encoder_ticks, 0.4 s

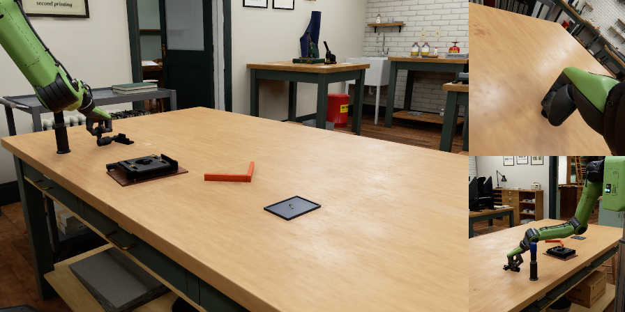R joints -5 28 94 -63 51, 445 -392 24, 0 0 -100, 74 -67 0, 0, tips 21 44 80, 18 45 123, 7 44 74, -10 40 66. Torso joints 768. Base. Camera -1084 -529 389, 93 -24 -29, -25 -97 -1
1992,2368,3123,1328,2630,0,21,44,80,18,45,123,7,44,74,-10,40,66,768,0,0,2048

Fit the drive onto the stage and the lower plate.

1957,2400,3143,1314,2701,0,21,44,80,17,49,124,7,44,73,-10,40,66,768,0,0,2048
